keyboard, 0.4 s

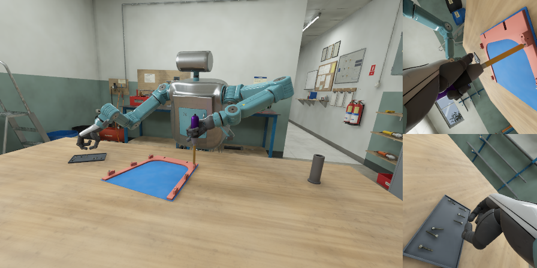R -553 322 872, 0 100 -8, -98 -1 -18, 0, tips 18 37 106, 18 57 108, 6 43 74. L -57 191 720, -65 37 -66, 70 -4 -72, 0, tips 65 -96 79, 21 -29 74, 5 -27 61. Base. Camera 353, 1 24 97, 100 -4 0

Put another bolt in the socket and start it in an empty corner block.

L> d2
